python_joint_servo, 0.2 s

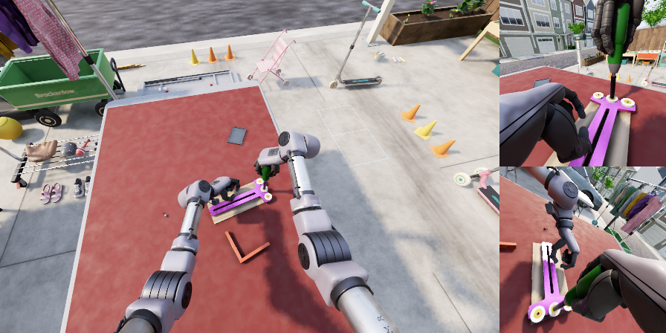R joints 47 -10 50 28 -83 -66, 640 -65 922, -1 2 -100, 29 96 2, 23, tips 15 26 124, 22 65 125, 5 64 125, -12 43 55, -28 40 51. L joints 29 -6 52 45 -52 -29, 607 58 802, -7 -54 -84, -93 33 -13, 5, tips 15 -32 109, 22 -60 109, 5 -43 74, -11 -40 66, -27 -38 60. Torso joints 528. Base. Head 0 58. Camera 229 0 1627, 53 0 -85, 0 -100 0
right.servo_j([0.813, -0.176, 0.881, 0.490, -1.445, -1.159])
right.gripper.move(0.023)
right.move_thumb(0.015, 0.026, 0.124)
right.move_index(0.022, 0.065, 0.125)
right.move_middle(0.005, 0.064, 0.125)
right.move_ring(-0.012, 0.043, 0.055)
right.move_little(-0.028, 0.040, 0.051)
left.servo_j([0.506, -0.097, 0.915, 0.785, -0.903, -0.501])
left.gripper.move(0.005)
left.move_thumb(0.015, -0.032, 0.109)
left.move_index(0.022, -0.060, 0.109)
left.move_middle(0.005, -0.043, 0.074)
left.move_ring(-0.011, -0.040, 0.066)
left.move_little(-0.027, -0.038, 0.060)
torso.move(0.528)
base.move(0.000, 0.000, 0.000)
head.move(-0.001, 1.012)

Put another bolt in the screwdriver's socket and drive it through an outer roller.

right.servo_j([0.807, -0.177, 0.883, 0.489, -1.445, -1.160])
right.gripper.move(0.008)
right.move_thumb(0.019, 0.057, 0.113)
right.move_index(0.021, 0.049, 0.120)
right.move_middle(0.005, 0.050, 0.119)
right.move_ring(-0.012, 0.042, 0.056)
right.move_little(-0.027, 0.039, 0.052)
left.servo_j([0.504, -0.097, 0.920, 0.784, -0.905, -0.499])
head.move(0.001, 1.012)
